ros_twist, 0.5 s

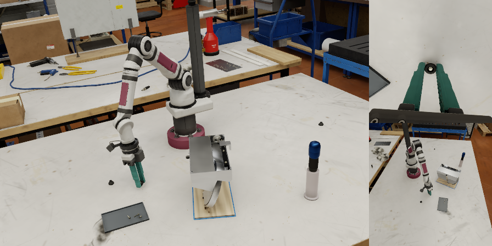R 237 -282 20, 7 8 -99, -71 71 0, 21. Camera 1382 -471 818, -85 29 -45, 37 92 -10

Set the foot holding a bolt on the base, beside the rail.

twist: {linear: {x: 0.093, y: -0.001, z: 0.091}, angular: {x: -0.02, y: -0.02, z: -0.04}}
gripper: {position: 0.000}
